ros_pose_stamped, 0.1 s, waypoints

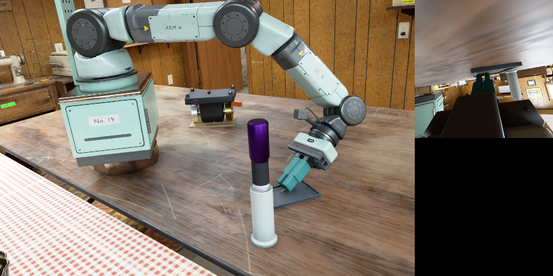R 413 -278 22, -73 -39 -56, 47 -88 0, 6. Camera 243 -975 408, 0 94 -35, 99 -4 -10
pose: {position: {x: 0.4127, y: -0.2779, z: 0.0217}, orientation: {x: 0.856, y: 0.214, z: -0.456, w: 0.116}}
gripper: {position: 0.0061}

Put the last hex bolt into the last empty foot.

pose: {position: {x: 0.4179, y: -0.2732, z: 0.0317}, orientation: {x: 0.857, y: 0.212, z: -0.456, w: 0.115}}
gripper: {position: 0.0001}
